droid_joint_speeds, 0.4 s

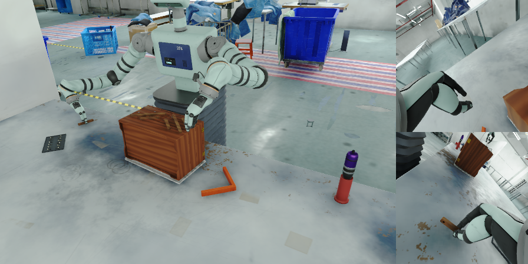R joints 15 43 12 84 115 -113 -27, 419 -406 22, -12 6 -99, 47 89 0, 0, tips 13 32 104, 14 46 105, 5 38 53. L joints 55 69 -19 78 103 -87 43, 608 399 276, -1 -25 -97, -100 0 1, 6, tips 12 -26 104, 13 -53 106, 5 -37 62. Torso joints 229. Base. Camera 1343 887 750, -74 -46 -49, -51 86 -4

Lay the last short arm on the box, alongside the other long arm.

[-0.02, 0.05, -0.01, 0.11, 0.05, 0.01, 0.11, 1.00, 0.000, 0.000, 0.000, 0.000, 0.000, 0.000, 0.000, 0.000, 0.000, 0.00, 0.00, 0.00, 0.00, 0.00, 0.00, 0.00, 0.92, 0.000, 0.000, 0.000, 0.000, 0.000, 0.000, 0.000, 0.000, 0.000, 0.000, 0.000, 0.000, 0.000]
